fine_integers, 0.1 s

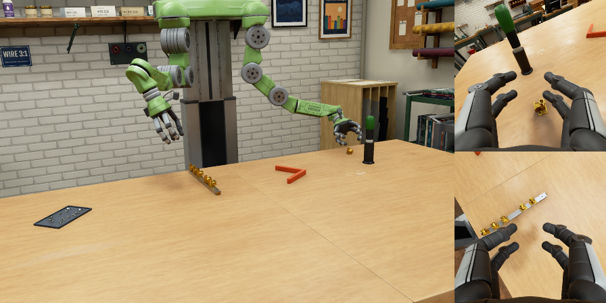R 506 -335 954, 21 36 -91, 87 -50 0, 41, tips 19 -29 146, 18 29 146, -18 28 147, -18 -29 147. L 427 489 836, 91 -30 -30, -39 -86 -32, 45, tips 19 30 147, 18 -30 147, -18 -31 146, -18 31 147. Base. Camera 1864 -638 1242, -91 34 -25, 36 93 -5
50640,-33453,95434,-24873,-14418,-5553,4144,1851,-2880,14639,1842,2864,14613,-1842,2842,14660,-1842,-2867,14653,42709,48879,83577,-23811,8146,-18534,4456,1873,3013,14671,1842,-3043,14675,-1842,-3099,14634,-1842,3108,14673,0,0,0

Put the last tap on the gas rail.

50673,-33409,95443,-24872,-14417,-5552,4162,1851,-2941,14648,1842,2896,14620,-1842,2873,14666,-1842,-2930,14637,42823,48809,83308,-21862,12375,-15497,4527,1873,3113,14671,1842,-3013,14673,-1842,-3170,14645,-1842,3185,14686,-1,10,3
